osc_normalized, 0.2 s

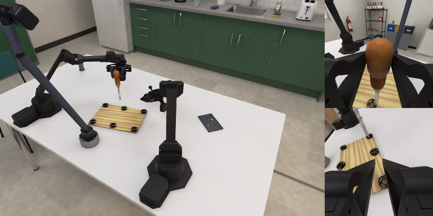R 367 -101 866, -15 84 -53, 98 4 -21, 14. L 306 34 1007, -86 -49 -13, -49 87 -2, 37. Camera -491 -757 1633, 68 40 -62, 52 -86 0

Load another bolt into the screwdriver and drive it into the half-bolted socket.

[0.142, -0.240, -0.070, -0.200, 0.072, -0.075, 0.59, 0.035, 0.003, -0.148, -0.006, 0.003, -0.081, 0.02]
